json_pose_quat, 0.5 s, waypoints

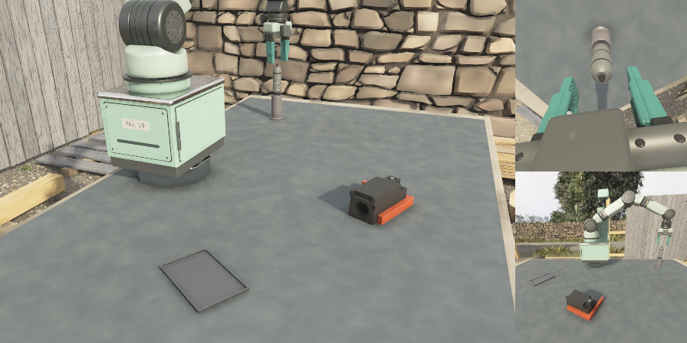R 79 575 220, 1 -1 -100, -40 -92 0, 58. Camera 638 -919 476, -36 84 -40, 92 39 -1
{"arm": {"position": [0.079, 0.575, 0.220], "rotation": [0.004, 0.979, -0.204, 0.008], "gripper": 0.058}}

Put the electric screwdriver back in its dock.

{"arm": {"position": [0.079, 0.575, 0.221]}}
